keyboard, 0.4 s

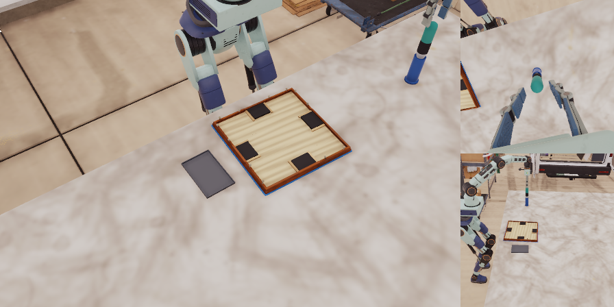R 613 841 1214, 0 100 0, 83 0 56, 61. Base. Camera 1099, -1 78 63, 100 1 0

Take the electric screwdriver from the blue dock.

> f50 s2 x9
